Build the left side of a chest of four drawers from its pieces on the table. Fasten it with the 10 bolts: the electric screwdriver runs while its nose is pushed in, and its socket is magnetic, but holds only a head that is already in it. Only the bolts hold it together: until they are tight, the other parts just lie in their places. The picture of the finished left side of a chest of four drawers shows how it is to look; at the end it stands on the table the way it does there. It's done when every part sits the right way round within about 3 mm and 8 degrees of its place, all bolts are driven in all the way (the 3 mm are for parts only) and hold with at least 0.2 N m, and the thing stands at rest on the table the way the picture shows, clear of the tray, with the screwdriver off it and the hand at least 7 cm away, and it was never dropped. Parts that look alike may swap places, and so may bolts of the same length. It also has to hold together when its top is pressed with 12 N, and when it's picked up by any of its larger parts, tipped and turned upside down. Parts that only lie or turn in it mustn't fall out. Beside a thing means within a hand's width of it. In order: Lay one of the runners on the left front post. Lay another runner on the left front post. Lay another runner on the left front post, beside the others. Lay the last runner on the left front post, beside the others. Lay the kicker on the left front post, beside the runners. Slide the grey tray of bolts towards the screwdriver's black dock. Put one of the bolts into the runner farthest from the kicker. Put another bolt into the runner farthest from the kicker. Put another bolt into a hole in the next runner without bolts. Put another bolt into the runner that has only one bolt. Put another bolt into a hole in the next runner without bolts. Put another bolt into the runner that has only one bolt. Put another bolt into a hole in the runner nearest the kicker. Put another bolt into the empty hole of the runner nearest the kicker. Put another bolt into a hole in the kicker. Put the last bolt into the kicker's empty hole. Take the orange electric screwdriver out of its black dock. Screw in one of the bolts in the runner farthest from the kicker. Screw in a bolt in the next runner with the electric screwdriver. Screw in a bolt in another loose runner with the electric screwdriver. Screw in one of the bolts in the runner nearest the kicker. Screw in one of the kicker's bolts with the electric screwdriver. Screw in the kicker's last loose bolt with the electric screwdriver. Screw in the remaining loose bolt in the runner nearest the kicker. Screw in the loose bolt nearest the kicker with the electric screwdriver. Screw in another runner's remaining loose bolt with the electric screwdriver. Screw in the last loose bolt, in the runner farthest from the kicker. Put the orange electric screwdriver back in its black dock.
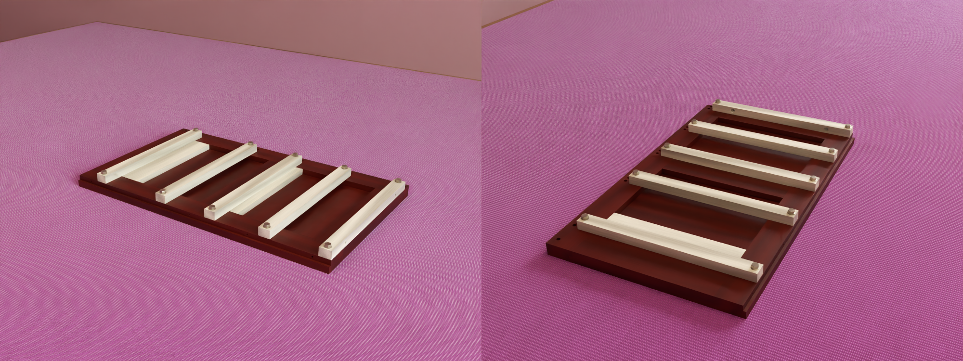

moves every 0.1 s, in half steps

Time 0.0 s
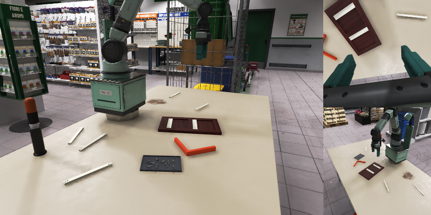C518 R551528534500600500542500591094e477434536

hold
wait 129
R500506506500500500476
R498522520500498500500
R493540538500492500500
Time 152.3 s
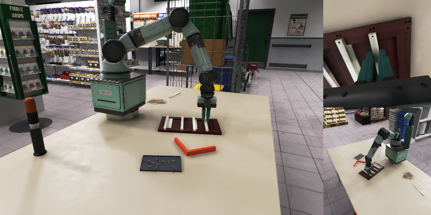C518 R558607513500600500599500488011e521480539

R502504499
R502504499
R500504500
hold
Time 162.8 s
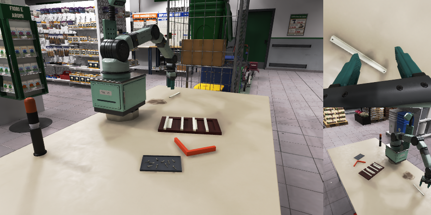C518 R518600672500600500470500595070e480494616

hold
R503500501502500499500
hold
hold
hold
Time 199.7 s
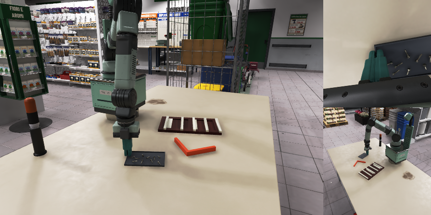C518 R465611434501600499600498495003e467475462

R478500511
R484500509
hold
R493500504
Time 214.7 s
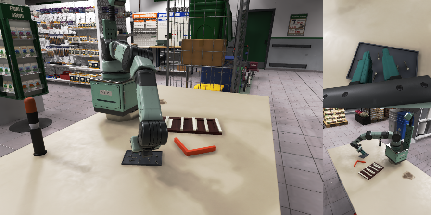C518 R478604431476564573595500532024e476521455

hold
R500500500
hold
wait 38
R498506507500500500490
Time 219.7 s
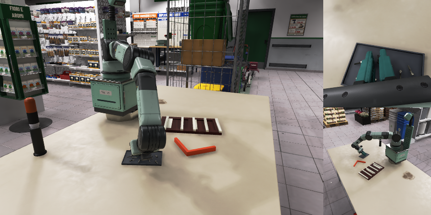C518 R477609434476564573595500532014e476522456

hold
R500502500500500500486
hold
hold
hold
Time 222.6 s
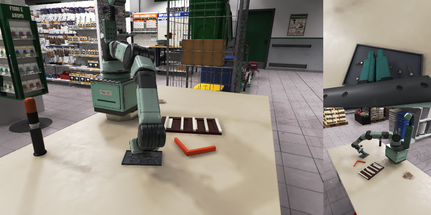C518 R477606435477565572595500531006e477520456

R525446526484506495500
R539450549475510493500
R550462566468514493500
R557474572466516492500e542376566
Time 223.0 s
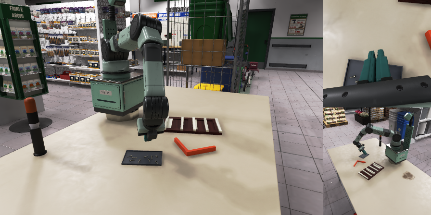C518 R486597445486579560597500523006e483494463

R560486577466516492500
R561492579465516494500
R560498582465514496500
R554500577465514496500
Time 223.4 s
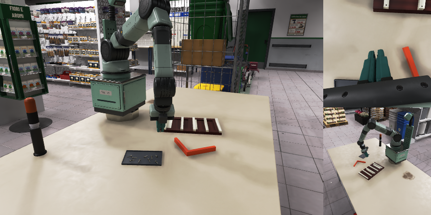C518 R498596462494592539599501512006e491474478

R550500578465516496500
R550496583464516499500
R542494585465516501500
R533494584465516501500
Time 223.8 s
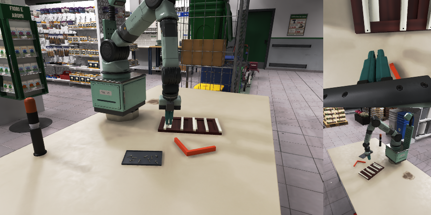C518 R507595477498598518600502501006e497462496

R525496586465516501500
R522496588465514503500
R513494588465514503500
R506494584468514504500
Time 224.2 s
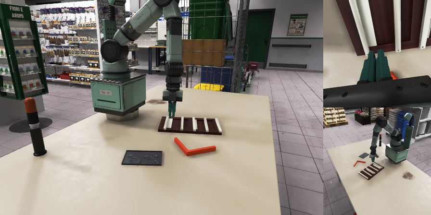C518 R511594495497600493599502489006e504457520

R500496580470514505500
R497498576473512507500e519524685
R493498571473512507500e499536689
R492500574473512507500
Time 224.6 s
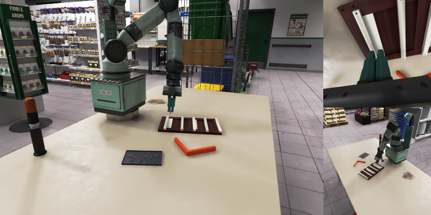C518 R511594511491596473598503479006e508461557

R490502575473512507500e460562697
R490510575473514507500e443580684
R490526575471514509500
R492540561473512509500
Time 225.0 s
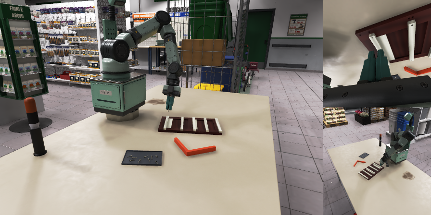C518 R508597529481587454595504468006e498478596

R496544533485506505500
R499534509496502501500
R499518503
hold
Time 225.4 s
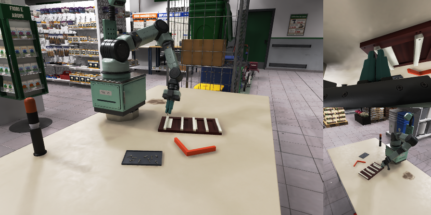C518 R508603531479584450594503466006e495490605

hold
hold
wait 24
R503502501
R503504503
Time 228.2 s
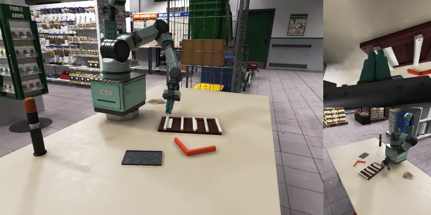C518 R508603531479584451594503466006e495490605

R503504503
R501506504
R501506502
R500506500
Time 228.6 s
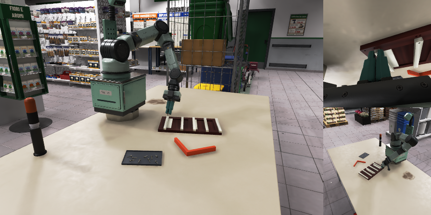C518 R508604532479584451594503466006e495491605

R500506500
R500506500
R500506500
R500506500
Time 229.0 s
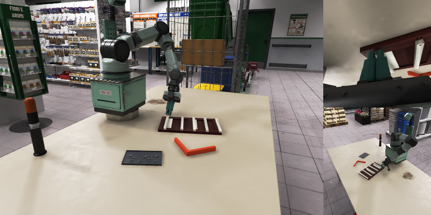C518 R508606532479584451594503466006e495492605

R500506500
R500506500
R500506500
hold
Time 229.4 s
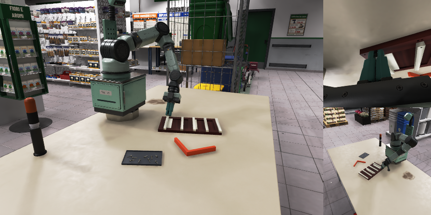C518 R508607532479584451594503466006e496493605

hold
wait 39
R500500500500500500515
R500500500500500500508
hold
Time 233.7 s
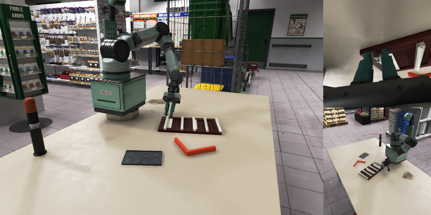C518 R508607532479584451594503466016e496493605

hold
R499496498
R499476498
R501454491
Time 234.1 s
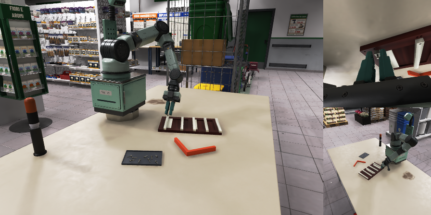C518 R508603531479584451594504466014e495492605

R505444463498500501500
R507450431496500501503
R507466403496498501500
R509480390494498500500
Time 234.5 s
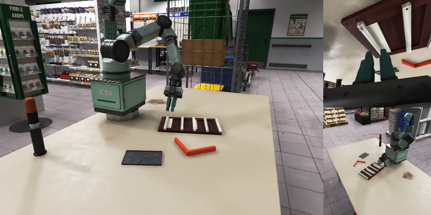C518 R510595516479583449594503467017e500484598

R510492386492498501497
R510498388490496501500
R501500391490494503500
R493502385490494501500
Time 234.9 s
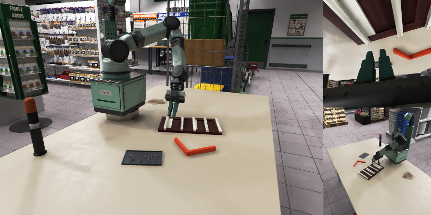C518 R510594492479580443595503469013e512487583

R484502385488496502500
R479502389488496502500
R472502393488494502500
R462502393488494502500
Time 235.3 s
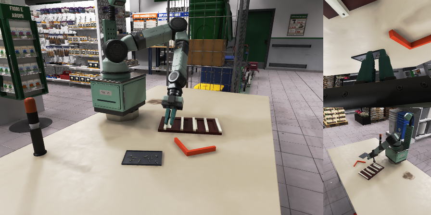C518 R505595469480574436596501472013e521490564

R454500395488494502500
R448498397488494502500
R444500404490494501500
R442502409490496501500e506514395
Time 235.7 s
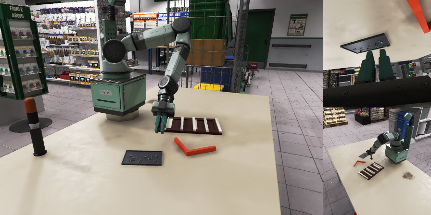C518 R494595448482569430597501476013e526492541

R441502406492496501500
R443504407494496500500e493518391
R442512409494498500500
R444522415494498500500
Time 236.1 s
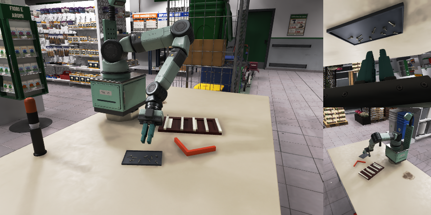C518 R482596428483565426597500478013e524496518

R459532437
R473538462
R488528483
hold
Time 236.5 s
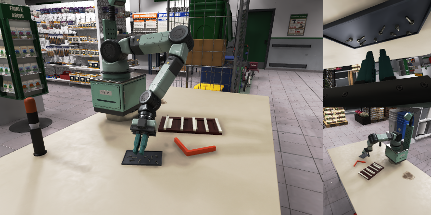C518 R477603421484564425598500478013e522503506

hold
hold
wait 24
R500510500
R504524499500498500500
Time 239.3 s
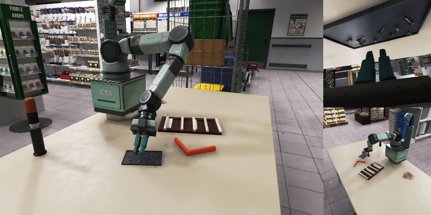C518 R477603421484564425598500478013e522504506

R504528499500496500500
R500520500
R500512500
R500508500
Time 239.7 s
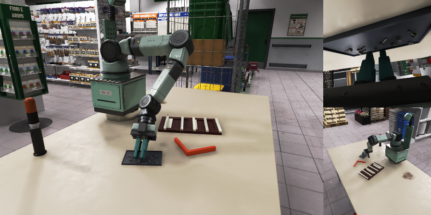C518 R477608421485564425598500480013e522508505

R500506500
R500506500
hold
hold
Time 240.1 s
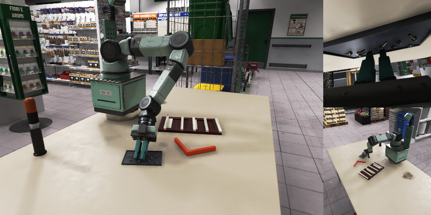C518 R477609421485564425598500480013e522509505

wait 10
R501500502
R501500504500500500487
hold
hold
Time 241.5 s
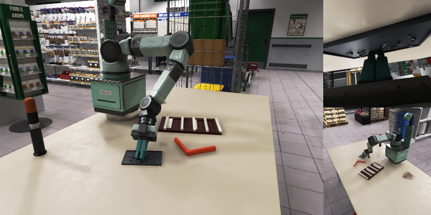C518 R478609421485564425598500480006e522509505

hold
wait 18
R499488503502500499500
R499468504504502499500
R504456513514504498500
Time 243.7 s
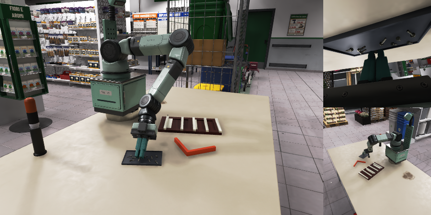C518 R478606422485565426598499480006e522505505

R509458529525506494500
R513466542535508491500
R515474554539508490500
R519480561539508490500
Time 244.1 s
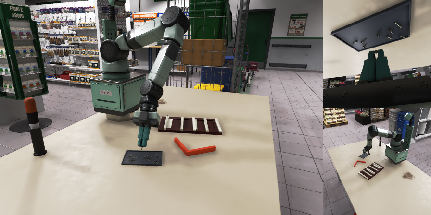C518 R480598430486580442597499475006e512481499

R521486565539508490500
R523492566538510488500
R523494566538510488500
R523494566538508488500
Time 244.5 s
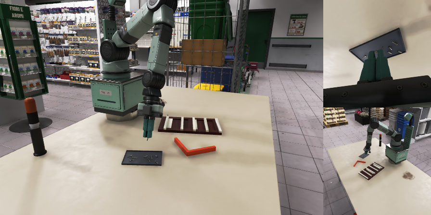C518 R485596443490594466595499468006e497465493

R524496568538508486500
R524498570538508486500
R527500571537508484500
R527498571539510483500
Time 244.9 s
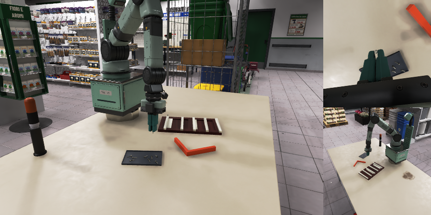C518 R490595458498600492593498463006e482458484

R527496571539510483500
R528496569538510482500
R526500569536510482500
R526504569536510482500
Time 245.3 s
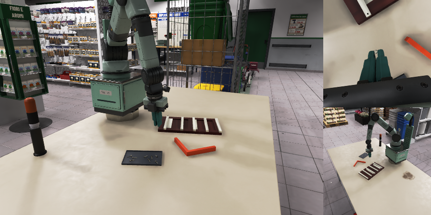C518 R495594472511598517590498456006e467459474

R528506569536510480500
R528514562536510480500
R525522557534508481500e431574434
R518530543526506483500
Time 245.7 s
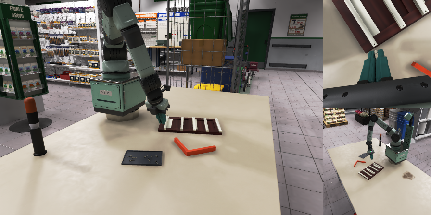C518 R501597485525589539586498450006e454470461

R510536524516504491500
R505532509
R501518502502502499500
hold
